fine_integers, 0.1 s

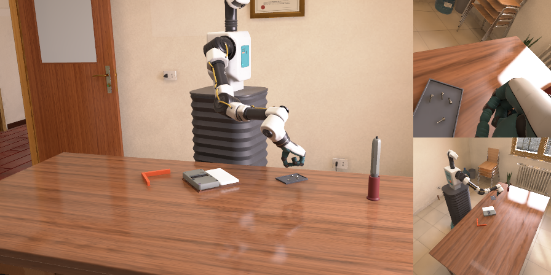R 501 -401 73, -10 10 -99, 72 69 0, 0, tips 19 39 102, 20 51 102, 6 43 72, -10 40 63, -21 39 57. Base. Camera 1155 -2002 653, -54 80 -25, 84 55 -4
50063,-40088,7273,-11776,-27734,-787,0,1851,3901,10170,1995,5126,10214,620,4304,7155,-956,4014,6347,-2082,3894,5711,0,0,0

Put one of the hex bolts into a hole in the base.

50050,-40086,7280,-11765,-27738,-787,0,1751,3401,10570,1795,6026,10814,620,4304,7355,-956,4014,6547,-2082,3894,5911,0,0,-1
